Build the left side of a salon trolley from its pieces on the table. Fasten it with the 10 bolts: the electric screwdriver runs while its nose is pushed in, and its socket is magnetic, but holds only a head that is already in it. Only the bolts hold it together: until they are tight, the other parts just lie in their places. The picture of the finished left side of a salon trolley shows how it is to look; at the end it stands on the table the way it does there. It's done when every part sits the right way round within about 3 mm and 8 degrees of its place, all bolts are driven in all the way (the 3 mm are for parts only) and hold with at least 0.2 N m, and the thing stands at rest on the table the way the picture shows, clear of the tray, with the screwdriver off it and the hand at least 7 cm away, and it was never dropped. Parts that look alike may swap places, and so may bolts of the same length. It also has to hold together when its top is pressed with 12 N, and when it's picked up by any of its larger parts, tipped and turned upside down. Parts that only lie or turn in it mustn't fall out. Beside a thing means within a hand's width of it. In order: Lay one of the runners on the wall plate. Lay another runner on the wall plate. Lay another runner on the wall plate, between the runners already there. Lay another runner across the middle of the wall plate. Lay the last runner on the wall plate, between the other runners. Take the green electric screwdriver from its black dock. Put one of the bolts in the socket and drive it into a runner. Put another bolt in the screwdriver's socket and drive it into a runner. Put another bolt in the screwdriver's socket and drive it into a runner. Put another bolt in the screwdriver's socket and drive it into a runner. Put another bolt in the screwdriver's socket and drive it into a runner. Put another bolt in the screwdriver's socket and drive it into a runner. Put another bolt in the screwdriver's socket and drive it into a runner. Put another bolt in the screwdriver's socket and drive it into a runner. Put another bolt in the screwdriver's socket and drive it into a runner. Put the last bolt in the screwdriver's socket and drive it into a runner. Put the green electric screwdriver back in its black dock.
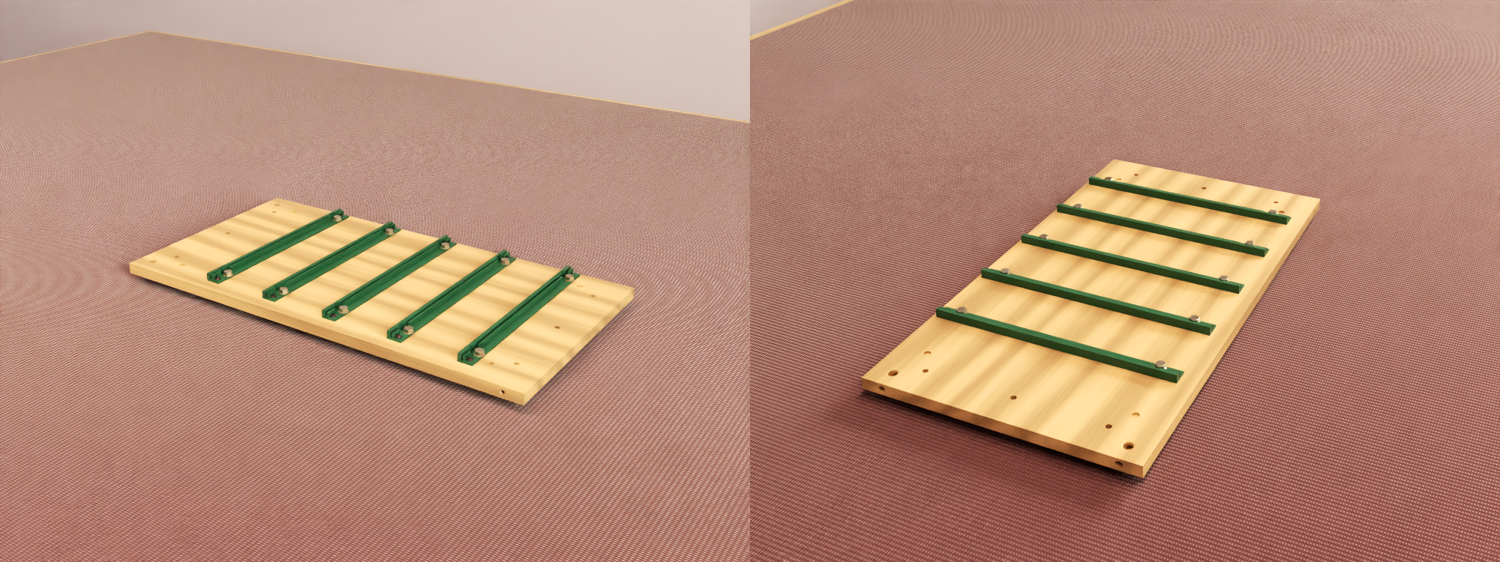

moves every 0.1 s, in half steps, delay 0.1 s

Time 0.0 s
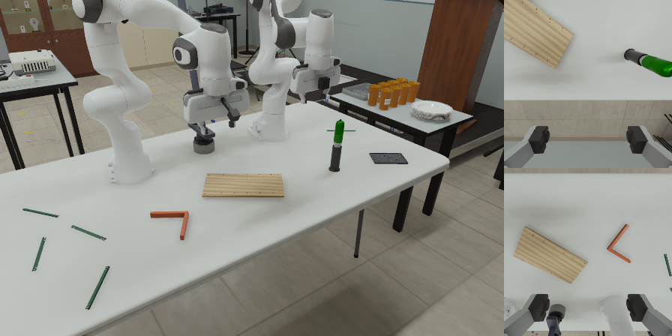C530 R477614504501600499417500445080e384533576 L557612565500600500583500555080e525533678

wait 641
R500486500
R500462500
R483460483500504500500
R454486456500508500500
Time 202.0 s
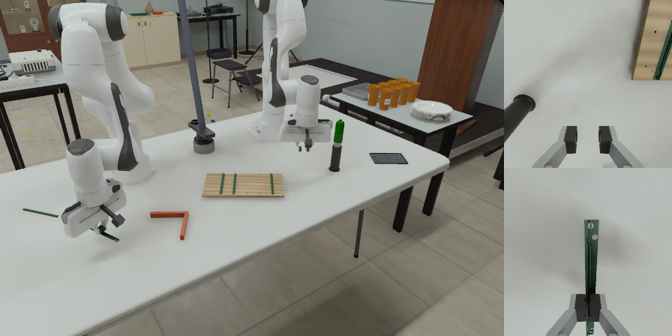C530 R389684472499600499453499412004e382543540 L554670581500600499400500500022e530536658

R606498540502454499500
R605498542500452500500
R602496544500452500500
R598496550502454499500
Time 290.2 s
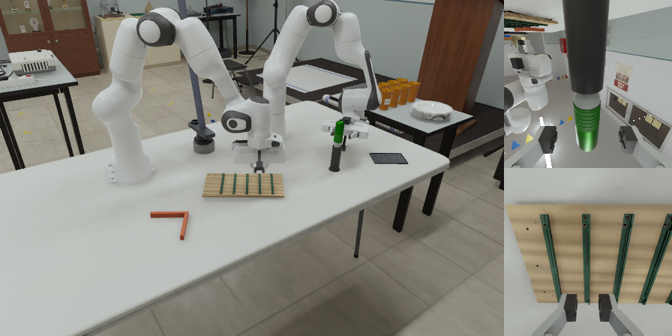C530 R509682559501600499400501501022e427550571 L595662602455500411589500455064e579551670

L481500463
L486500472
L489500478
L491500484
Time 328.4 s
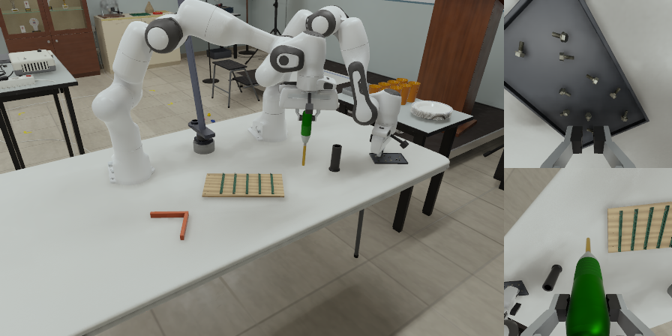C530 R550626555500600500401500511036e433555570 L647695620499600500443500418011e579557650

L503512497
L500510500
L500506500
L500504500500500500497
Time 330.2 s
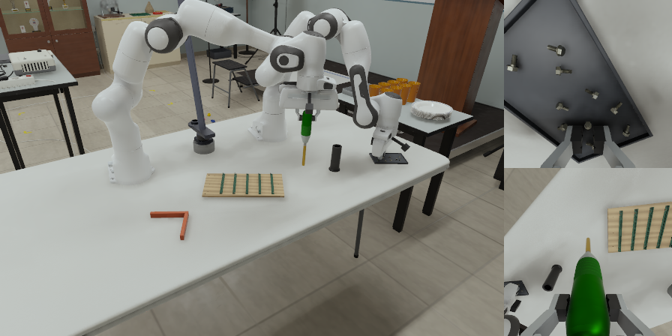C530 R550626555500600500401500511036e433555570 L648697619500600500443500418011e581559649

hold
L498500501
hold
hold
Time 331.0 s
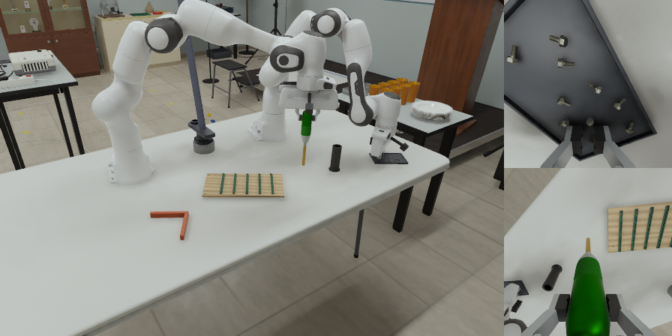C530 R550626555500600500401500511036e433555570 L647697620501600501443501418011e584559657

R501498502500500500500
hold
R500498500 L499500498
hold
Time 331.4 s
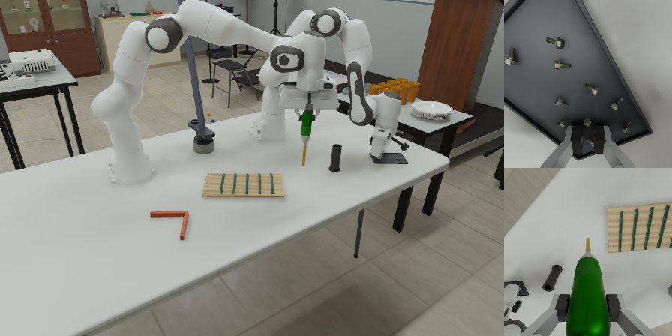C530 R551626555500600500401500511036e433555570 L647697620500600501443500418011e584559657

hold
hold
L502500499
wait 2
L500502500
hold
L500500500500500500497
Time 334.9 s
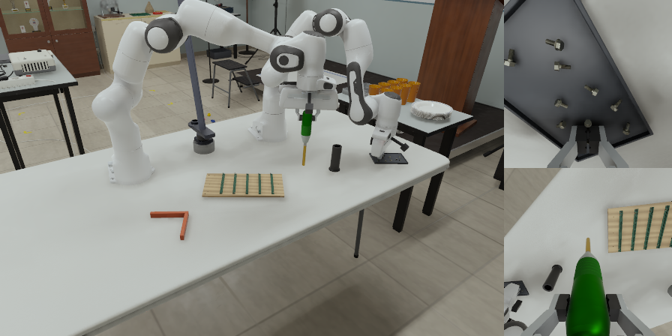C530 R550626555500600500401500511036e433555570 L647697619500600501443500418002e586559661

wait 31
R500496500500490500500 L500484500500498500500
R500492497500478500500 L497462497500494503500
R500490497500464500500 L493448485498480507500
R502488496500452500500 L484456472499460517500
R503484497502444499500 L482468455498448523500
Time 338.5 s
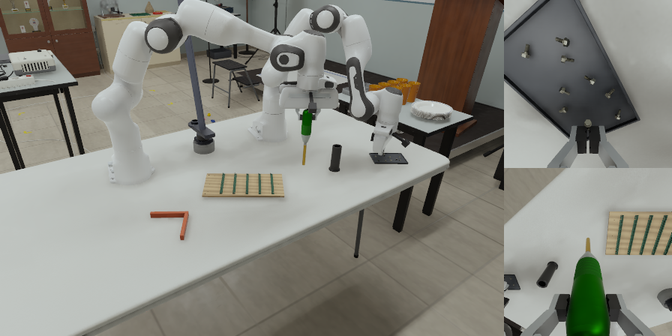C530 R550625554500600500400500500036e433555570 L647692619499600500446500416002e583556663

R503482497502442499500 L487476445500444524500
R503484497500444500500 L485486439502444524500
R502486499500442500500 L482490436505444524500
R503488497500442500500 L479490436508446525500
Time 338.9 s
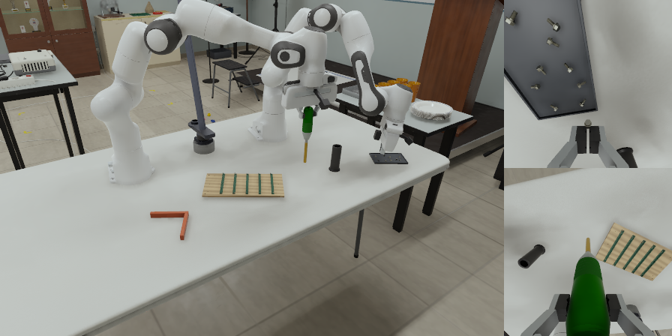C530 R551622554500600500411500455036e433555568 L643686608483598496488494401002e582555660

R502488496500442500500 L479490439509446526500
R502488496500442500500 L476492442511448528500
R503486495499442498500 L473490441512448526500
R502486493502442499500 L467490441515448527500
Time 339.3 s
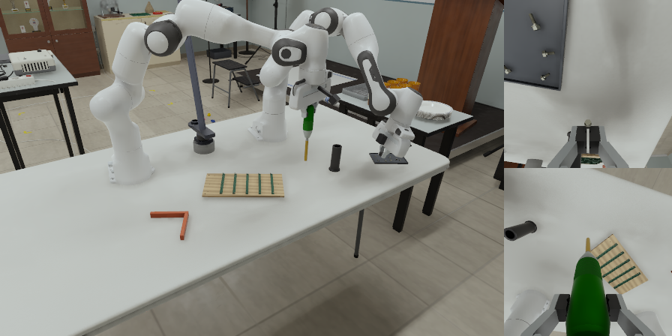C530 R551620553500600500438500421036e433555566 L638684595467594493528503404002e583559655

R503488497502440499500 L465490441516448528500
R502488493500442500500 L462492443519450528500
R502486496500442500500 L463490445521452530500
R500486494500442500500 L460490447523454530500
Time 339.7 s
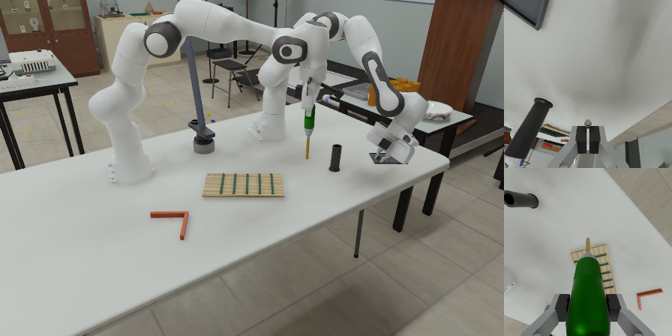C530 R552618552501600500478500403036e433555565 L631682583452587489560523423002e584562650

R502486496500440500500 L458492452526454530500
R503488497500442500500 L454494453526454530500
R503486495500444500500 L454494453529456530500
R502490496500448500500 L452492454530458532500
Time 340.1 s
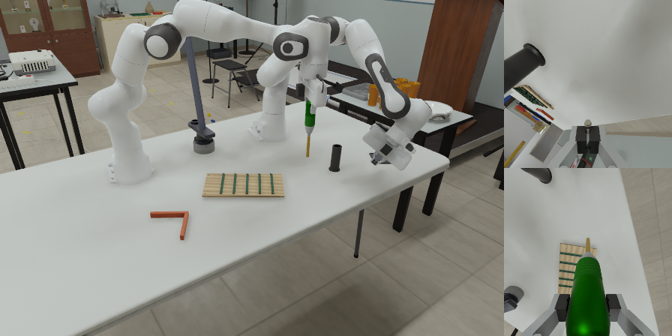C530 R552616551500600500516500401036e433556563 L623680573440579487573547450002e585566645

R502492496500456500500 L448490455533460532500
R502502496500470500500 L448490461533460532500
R502512496500482500500 L444490466536462532500
R503514497500492500500 L445490471536464532500
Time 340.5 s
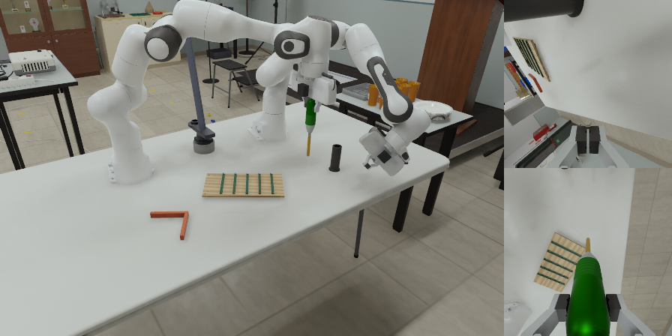C530 R553614550500600500551500414036e434557562 L611678563427566483568573492002e585569641

L443490470539468533500
L441490472540470534500
L440490473540470534500
R499498498500498500500 L441492477543472534500
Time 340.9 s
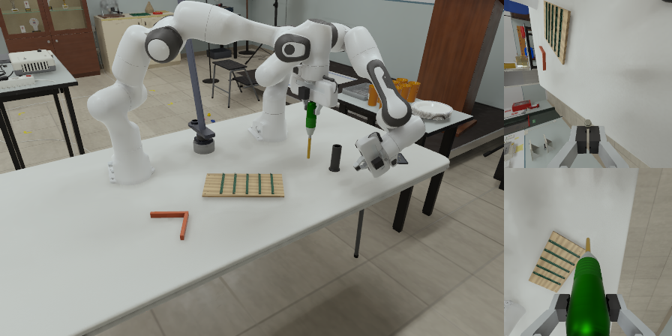C530 R553616550500600500555500416036e434557562 L599676557417553481546584530002e584571638

L439490479543476534500
L440490483544478536500
L440490486546478535500
L438492490546482535500
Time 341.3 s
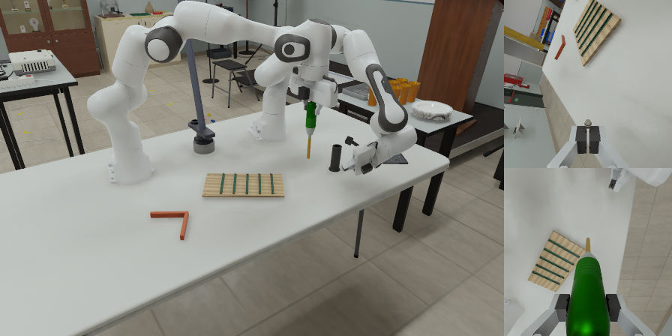C530 R553616550500600500555500417036e434557561 L586674552410537479517576562002e583572635

L435490492546484535500
L435492495547486536500
L434490497550488536500
L436490500549490535500
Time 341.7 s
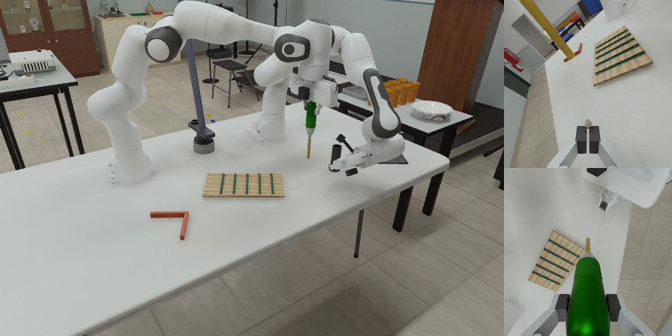C530 R553616550500600500555500417036e434557561 L575672551406524477494555584002e582573633

L438490501546494535500
L443492502542496533500
L452494499538498528500
L459496496527498519500
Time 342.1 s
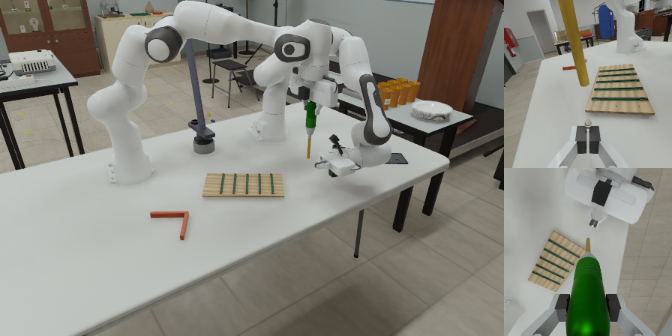C530 R553616550500600500555500417036e434557561 L560670551403506477478514596002e581573631

L462498493513500509500
L472500495
L487500498
hold
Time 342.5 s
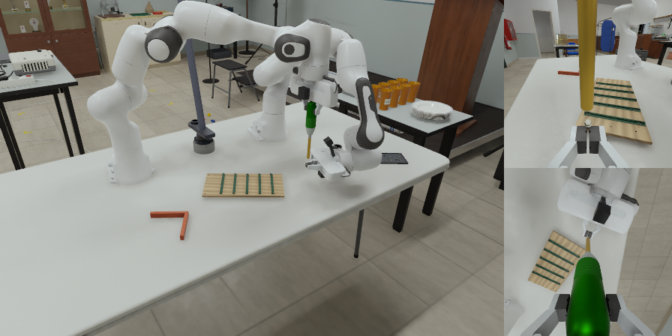C530 R553616550500600500555500417036e434557561 L552670550403500477477499597002e580574629

hold
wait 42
R498502501
R498510501
R498516501
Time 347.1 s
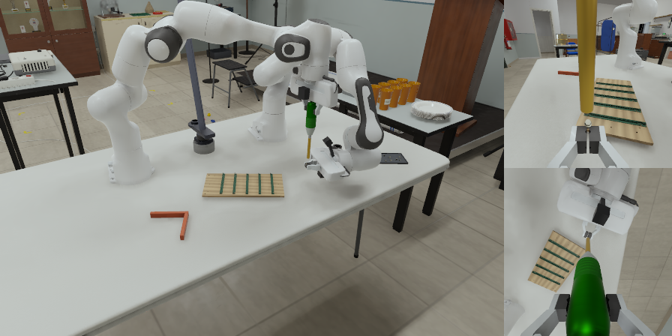C530 R553617550500600500555500417036e434557561 L552670550403500477477500597002e580573629

R497518500
R497514500
R500508500 L500498500
R500506500
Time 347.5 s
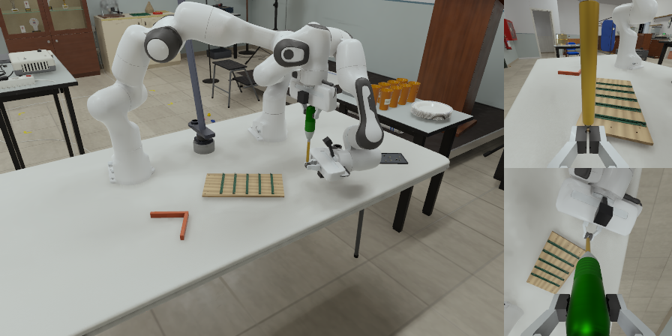C530 R553620550500600500555500417036e434557561 L552670550403500477477500597002e580573629

R500508500
R498512501
R497520500
R497520500 L499496498
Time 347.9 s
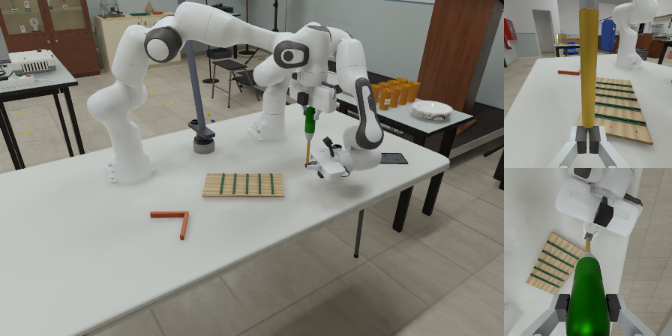C530 R553621550500600500555500417036e434557561 L552670550403500477477499597002e580573629

R499518498
R501508502 L499494498500498503508
R500496503 L499496498
R497492503 L499496498500500497500
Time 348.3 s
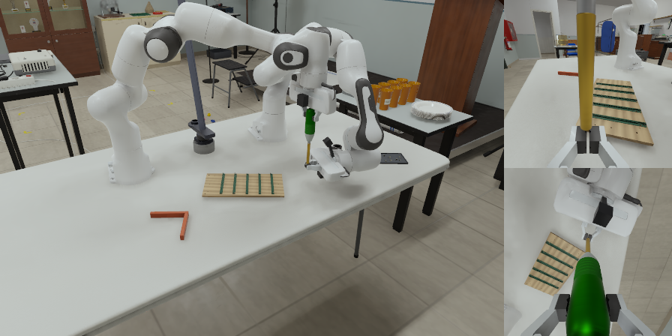C530 R553622550501600499555499417036e434557561 L552670550403499476476499597002e580574629

R497490500
R496496498
L501500502
R499500498
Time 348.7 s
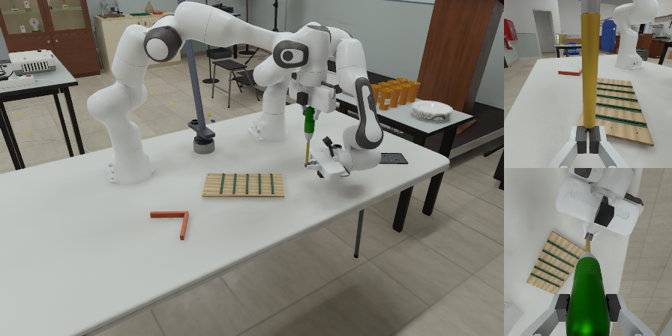C530 R552621550500600500555500417036e433557561 L552669550403500476476500597002e580573630

R498506501 L500500500
R498512501
R498518501500500500500
R497520500
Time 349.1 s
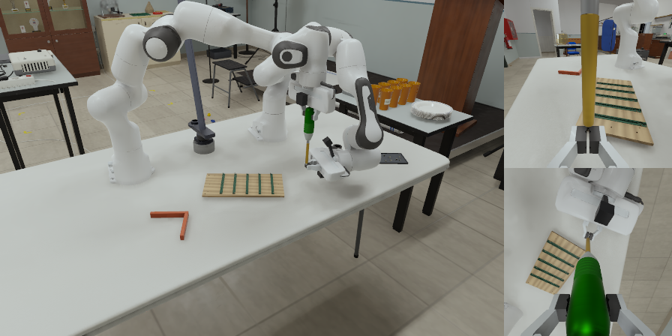C530 R552622550500600500555499417036e433556561 L552670550403500476476499597002e580573630

hold
R500506500
R501496502
R501494502
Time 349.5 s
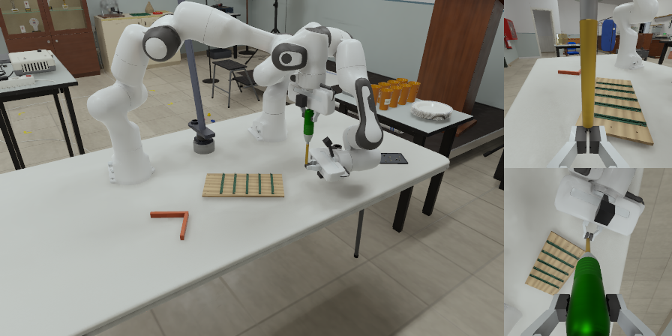C530 R552623550501600500555499417036e433556561 L552670550403500476476499597003e580574629

R500496500
hold
hold
hold
hold
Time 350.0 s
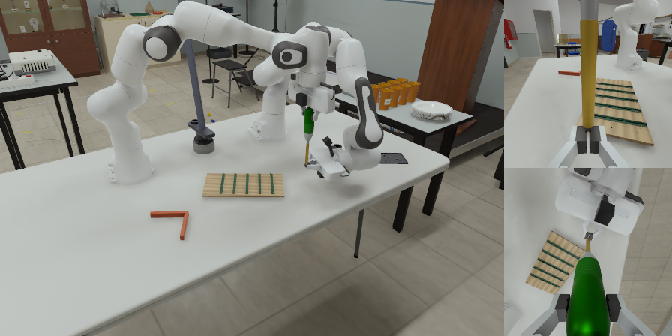C530 R552622550500600499555499417036e433556561 L552670550403500476476499597002e580573630

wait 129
L500500500500500500514
L500500500500500500506
hold
L500500500500500500497
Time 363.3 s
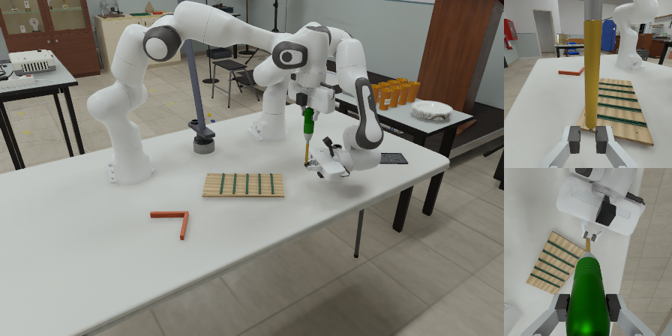C530 R552622550500600500555500417036e433556561 L552670550403500476476499597015e580573630

hold
R501498502 L500500500500500500497
L500500500500500500497
R500496500
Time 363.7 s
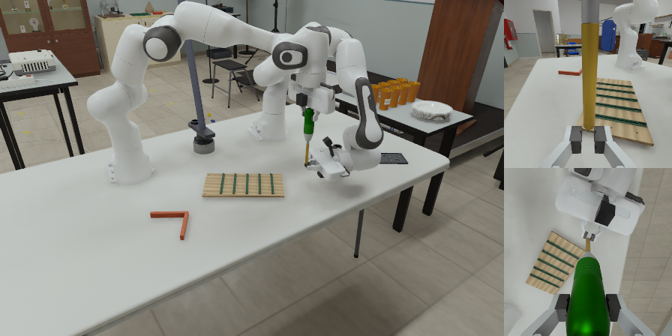C530 R552622550500600500555499417036e433556561 L552670550403500476476499597010e580573630

R498498501 L500498500500500500497
hold
R500498500 L500500500
hold
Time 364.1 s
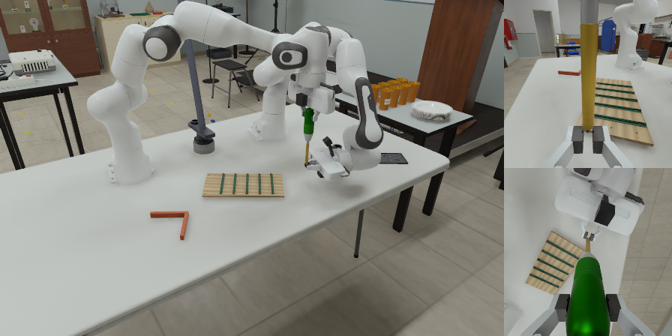C530 R552622550501600499555499417036e433556561 L552669550403500476476499597009e580573630

R497494500 L508502503
R487484498 L529508512503500497500
R471482494 L560516514508500488500
R444502487 L592522505516498478505
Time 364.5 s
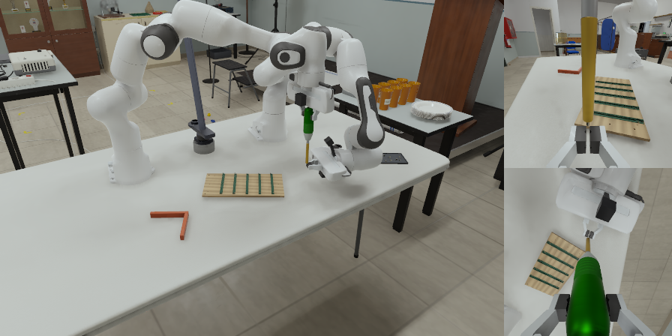C530 R550621549502600500555499417036e431555561 L555670551403502476476498597003e580573630

R430532486500500503500 L605520496519498470500
R421548481 L612518498522498465500
R423552482 L614514507522496465500
R426554482 L614514515522494465500
